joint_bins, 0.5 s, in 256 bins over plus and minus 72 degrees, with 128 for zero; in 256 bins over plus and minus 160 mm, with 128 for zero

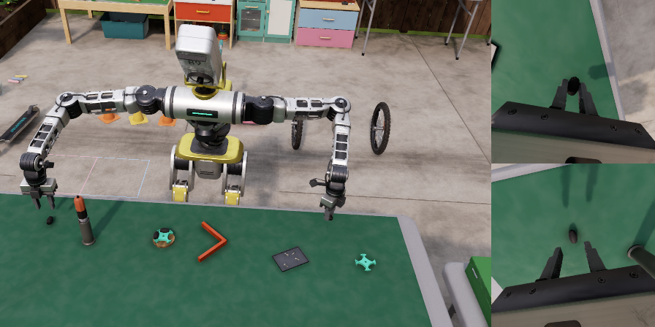R joints 60 83 -73 80 -92 78 -10, 381 -549 88, 0 0 -100, -11 99 0, 42. L joints 86 105 -109 108 -96 68 -119, 257 517 62, 0 0 -100, -84 54 -1, 20. Torso joints 390. Base. Camera 1525 248 1286, -78 -4 -62, -9 99 5

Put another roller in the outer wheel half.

128 128 128 128 128 128 128 96 124 118 133 150 124 126 145 36 129 128 128 128
